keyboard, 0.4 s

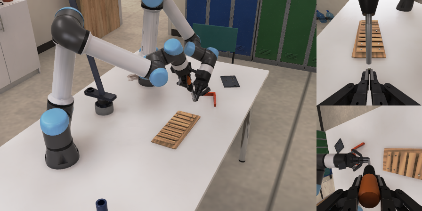R 130 792 1533, 28 84 47, -39 54 -74, 33. L 191 950 1645, -37 65 -67, -88 -1 48, 2. Camera 1013, -1 52 85, 100 2 0

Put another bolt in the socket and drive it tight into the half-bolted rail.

R> x18 L> a1 r3 s1 x2
